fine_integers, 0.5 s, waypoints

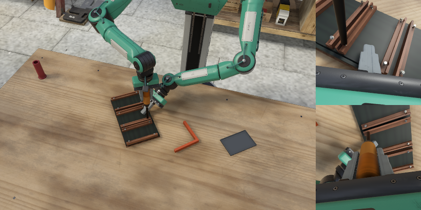R 644 -100 189, 2 2 -100, 51 -86 0, 33. L 615 -129 30, 72 -46 -51, -54 -84 0, 0. Base. Camera 1411 192 1122, -61 -19 -77, -30 95 0
64402,-9951,18936,-30218,-8197,-442,3298,61481,-12923,2978,24128,-7050,13731,0,0,0,0

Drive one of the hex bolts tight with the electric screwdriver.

64239,-10099,20292,-30280,-8209,-72,2298,61439,-12752,1905,24353,-7100,13475,307,-4,-3,-1
